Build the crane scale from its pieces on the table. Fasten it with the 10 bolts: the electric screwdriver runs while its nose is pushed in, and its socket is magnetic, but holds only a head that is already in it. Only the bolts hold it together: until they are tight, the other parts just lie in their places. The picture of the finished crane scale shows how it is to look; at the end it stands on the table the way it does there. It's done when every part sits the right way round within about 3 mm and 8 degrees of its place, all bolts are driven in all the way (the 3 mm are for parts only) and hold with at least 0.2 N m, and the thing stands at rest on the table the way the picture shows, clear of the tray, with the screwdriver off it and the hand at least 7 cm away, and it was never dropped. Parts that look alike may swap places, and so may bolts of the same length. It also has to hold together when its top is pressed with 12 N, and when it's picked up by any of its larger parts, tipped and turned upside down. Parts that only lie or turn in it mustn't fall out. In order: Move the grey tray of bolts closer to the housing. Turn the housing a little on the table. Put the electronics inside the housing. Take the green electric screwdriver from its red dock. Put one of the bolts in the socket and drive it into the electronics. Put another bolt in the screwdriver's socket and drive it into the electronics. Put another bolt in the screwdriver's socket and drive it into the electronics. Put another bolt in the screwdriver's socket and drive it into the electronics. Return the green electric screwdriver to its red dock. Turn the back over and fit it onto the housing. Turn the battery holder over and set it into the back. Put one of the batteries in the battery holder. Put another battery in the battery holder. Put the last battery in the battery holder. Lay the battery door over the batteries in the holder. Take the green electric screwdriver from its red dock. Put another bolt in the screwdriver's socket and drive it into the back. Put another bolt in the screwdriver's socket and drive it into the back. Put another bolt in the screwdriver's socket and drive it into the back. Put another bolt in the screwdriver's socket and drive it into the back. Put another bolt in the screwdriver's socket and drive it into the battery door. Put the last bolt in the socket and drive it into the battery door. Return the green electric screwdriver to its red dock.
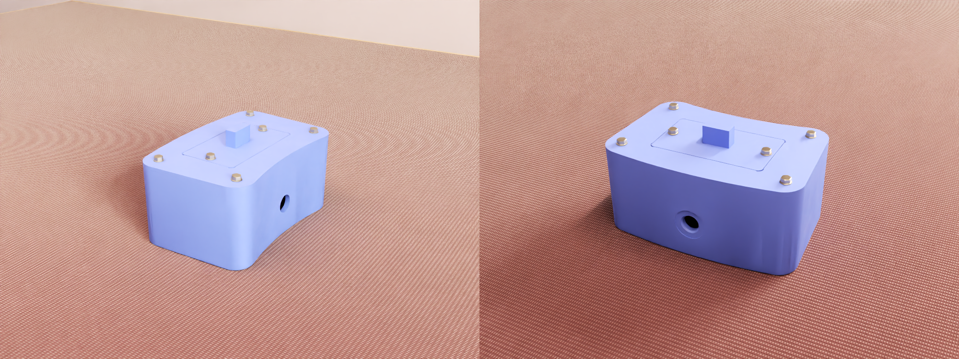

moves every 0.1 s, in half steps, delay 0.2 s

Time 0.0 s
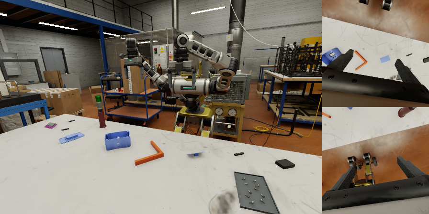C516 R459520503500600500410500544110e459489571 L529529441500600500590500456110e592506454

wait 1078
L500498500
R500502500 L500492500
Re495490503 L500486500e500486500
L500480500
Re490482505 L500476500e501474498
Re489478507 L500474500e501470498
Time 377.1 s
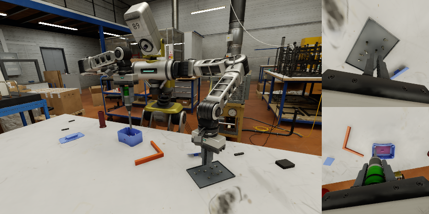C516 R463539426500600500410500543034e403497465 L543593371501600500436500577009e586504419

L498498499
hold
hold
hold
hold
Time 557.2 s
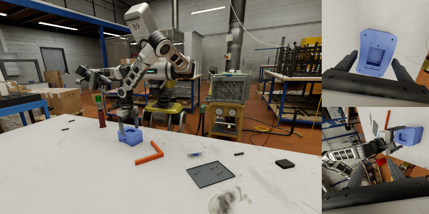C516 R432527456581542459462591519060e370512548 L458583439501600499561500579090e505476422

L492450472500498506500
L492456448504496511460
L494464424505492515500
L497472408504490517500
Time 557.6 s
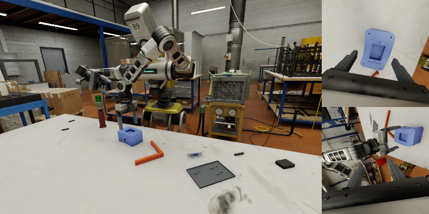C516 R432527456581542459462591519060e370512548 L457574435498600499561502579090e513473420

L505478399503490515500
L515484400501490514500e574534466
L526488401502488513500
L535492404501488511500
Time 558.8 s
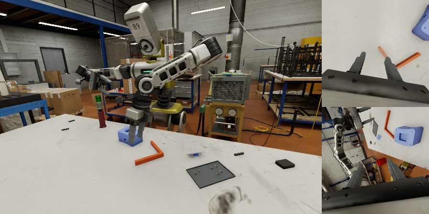C516 R432527456581542459462591519060e370512548 L480568378476597499537510592050e556491408

L589512445500486500500
L592516447500488497500
L596516455500488497500
L599516464500488497500
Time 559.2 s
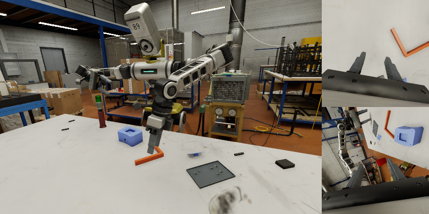C516 R432527456581542459462591519060e370511548 L499571365476597496528511596050e567495410

L603516472500486497500e553524521
L603516475501486496500
L603518477501488496500
L601518483502488494500
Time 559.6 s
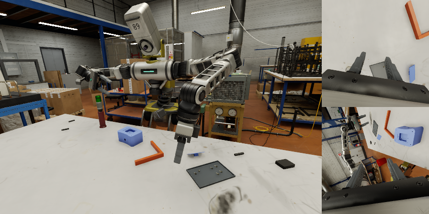C516 R432527456581542459462591519060e370512548 L520574358479598494519510598050e578500414

L604518492501488493500
L606514496501488493500
L605514503502488494500
L605516506502488494500
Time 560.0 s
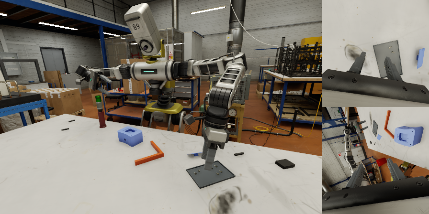C516 R432527456581542459462591519060e370512548 L543578355483598494510508599050e586503419

L606516511502488494500
L606514514502488494500
L605514518504488493500
L604512523504490493500
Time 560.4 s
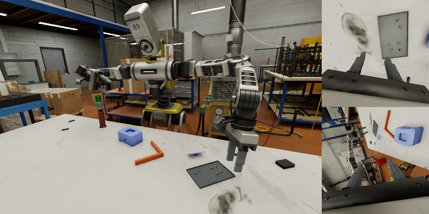C516 R432527456581542459462591519060e370512548 L565581356488599494502506600050e594506426

L604510528504490493500
L605510534504488493500
L604508541505488494500
L604506544505488494500
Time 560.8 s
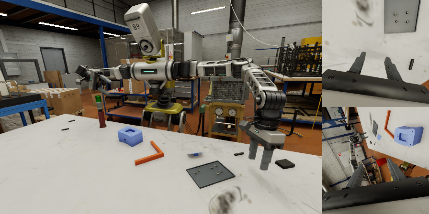C516 R432527456581542459462591519060e370512548 L588584362493600496494504600050e601508434

L601506544504490493500
L596506545504490493500
L580514539505490494500
L559524529504494495500
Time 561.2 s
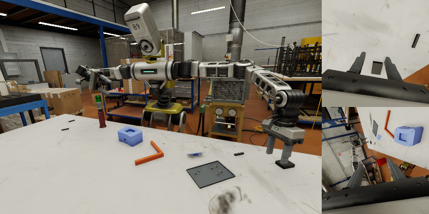C516 R432527456581542459462591519060e370512548 L610585371498600498486501599050e606510442

L534528516
L515526505500498497500
L503516500
L498506499
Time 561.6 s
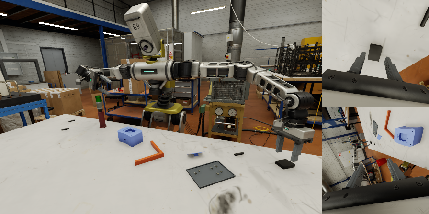C516 R432527456581542459462591519060e370512548 L621590376500600500482500598050e606511442

hold
hold
hold
hold
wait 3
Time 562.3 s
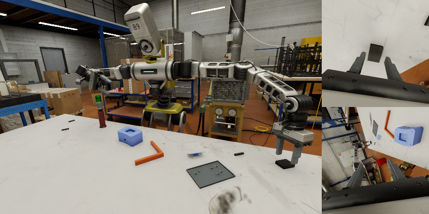C516 R432527456581542459462591519060e370512548 L621591376501600500481500598050e606511442

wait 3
L500502500
L501506498500500503500
L501514498
L500520500500498500500
L500520500
L498518499
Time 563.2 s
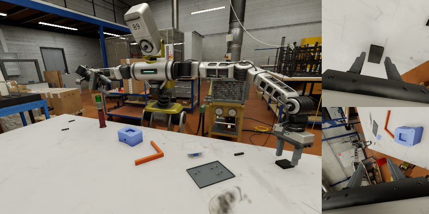C516 R432527456581542459462591519060e370512548 L621594376500600500481500598050e605511440

L498514499
L500510500
hold
hold
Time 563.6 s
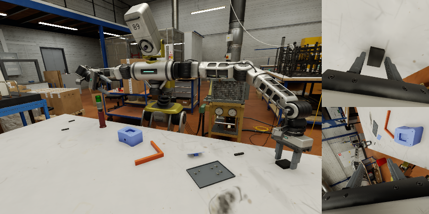C516 R432527456581542459462591519060e370512548 L621597376500600500481500598050e604511439

L500500500499500502460
L500500500499500502460
L500500500500500500460
L500500500501500498490
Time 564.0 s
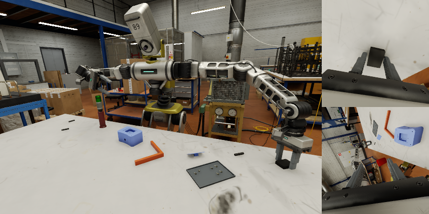C516 R432527456581542459462591519060e370512548 L621597376500600500480500598036e604511439

L500500500500500500490
L500500500500500500490
hold
hold
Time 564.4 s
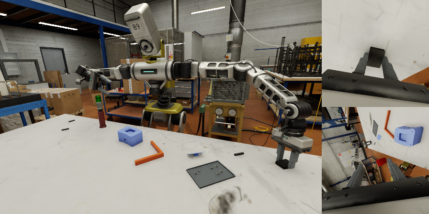C516 R432527456581542459462591519060e370512548 L621597376500600500480500598036e604511439

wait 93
R504502498504500501505 L500494500
R512508492513500498500 L500484500
R526516482525500492500 L497472503500498500500
R540526471542500488497 L490460505500494497500
R551534462553500484500 L478456510499486492500
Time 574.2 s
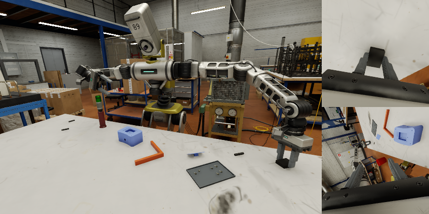C516 R434528455582544462464590525065e369514543 L621595376500600500480500598036e606511441

R555536460558500484500 L459462518497470485500
R552534463555500484500 L444468526495458478500
R548528468549500486500 L433476530493450471500
R536522476536500489500 L427482533493444468500
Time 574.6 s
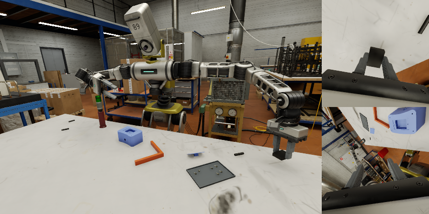C516 R445535447587545480473577557062e368521521 L614586379509600499465504594036e610511450

R519512487520500496500 L423482535492442469500
R507504495507500498500 L422480539496444471500
L422482542502444470500
L424484543506444471500
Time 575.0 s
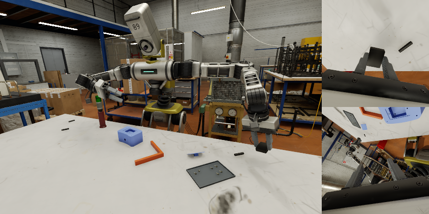C516 R451539443590543490477564573062e370523513 L599582386531595501434521573036e609510448

L424482546512442471500
L423480547515442470500e447488423
L421478546516444472500
L420476545518444473500
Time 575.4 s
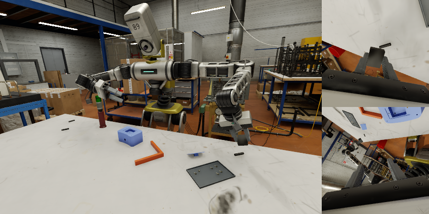C516 R451539443590542490478564573062e370523513 L583578395547585522417535543036e600509433

L417476548518442476500
L416476547519442477500e445500451
L414476545524444481500e445494456
Re497500500 L408474543529444485500e450494463
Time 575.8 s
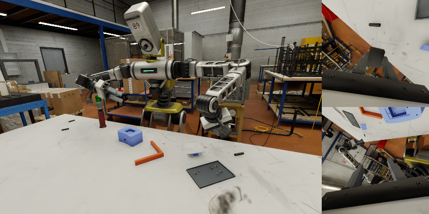C516 R451539443590542490478564573062e370522513 L565573405547571552413548512036e589509421

L408474543530444489500
L408472543530442489500
R500496500 L408472543529442491500
L407474542529444493500e491508495
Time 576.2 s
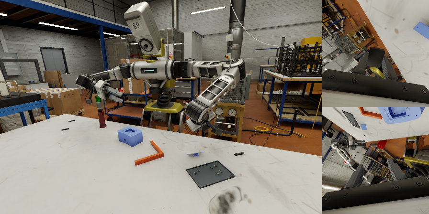C516 R451539443590542490478564573062e370522513 L546567415527553581419558489036e580509415

L405472537531444497500
L404474536531442503500
L399478535531442510500
L399480532529442512500
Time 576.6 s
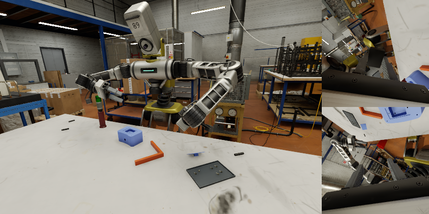C516 R451539443590542490478564573062e370522513 L526561424493532594430566472036e579512415

L400478531529440512500
L404478529528440513500
L406476527527442515500e526514519
L407476526523442519500
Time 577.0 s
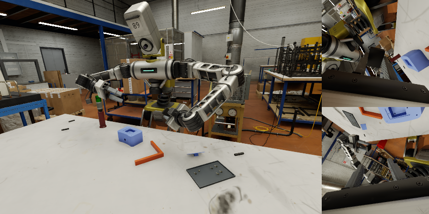C516 R451539443590542490478564573062e370522513 L505556431452509587439569460036e584516418

L406474525519442524500
L408474524516442527500
L412474523515442529500
L415474520514442527500
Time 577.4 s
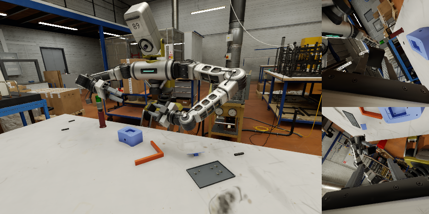C516 R451539443590542490478564573062e370522513 L485551437422486561448568449036e586522421

L419474518512442526500e477580512
L432478515510450522500
L453486512505464515500
L472492508502478510500
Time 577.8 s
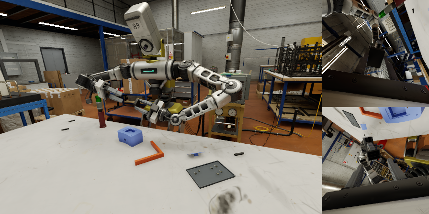C516 R451539443590542490478564573062e370522513 L467545441410464523458565437036e581538423

hold
hold
L500500500
hold
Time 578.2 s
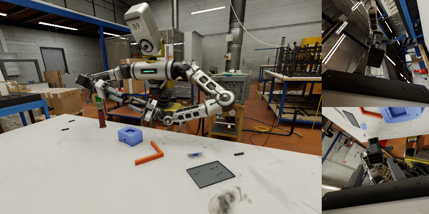C516 R451539443590542490478564573062e370522513 L462544442410458510462565434036e579544425

hold
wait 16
R506502500
R511506499
R521510500502502501500
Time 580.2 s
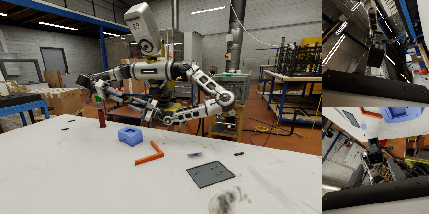C516 R452539443590542490478564573062e370522513 L462544442410458510462564433036e579544425

R530514499
R534518497
R531518497
R523512498
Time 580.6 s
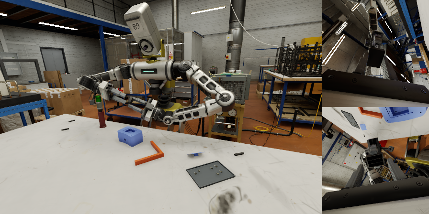C516 R457542443590543490478564574062e371524510 L462544442410458510462564433036e579544425

R514506499
R507502498
hold
R500500500
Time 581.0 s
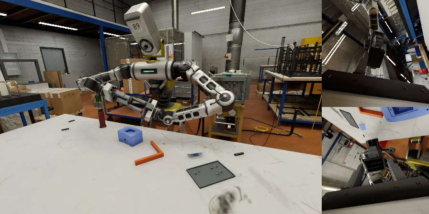C516 R461543442590543490478564574062e372525508 L462544442410458510462564433036e579544425

R500500500501500498460
R500500500501500498460
R499500502500500500490 L500500500500498500500
R499500502500500500490
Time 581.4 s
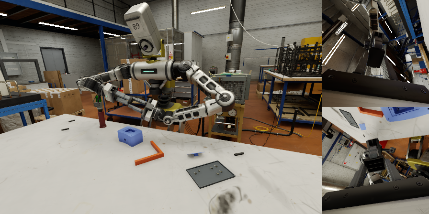C516 R461543442590543490478564574050e372525508 L462544442410458510463565433036e579544425

R500500500500500500490
hold
hold
hold
hold
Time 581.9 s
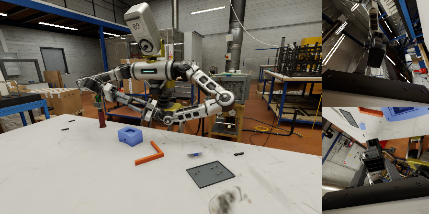C516 R461543442590543490478564574050e372525508 L462544442410458510463564433036e579544426

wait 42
L501500498500500500514
hold
hold
hold
hold
hold
L504502501
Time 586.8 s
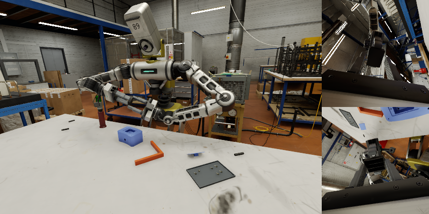C516 R461543442590543490478564574050e372525508 L462544442410458510463564433050e579544426

R497498500 L513506500
R492498501500500503500 L529512496498502499500
R483498501499500504500 L548520493498506496500
R480506502500498513500 L563526488492514488506
R484520500499494528500 L574530481487524478500
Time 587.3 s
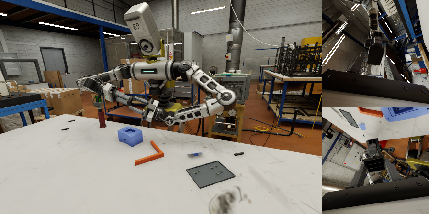C516 R460543442589544490477563574050e371524509 L466545442410459511463564433050e584540426

R493540496501492543500e504462461 L583532473481532470500
R500556494501490554500 L588534470477540465500
R501564493499490560500 L593534468476542464500
R502562491498490561500 L595536465477542462500e519446511
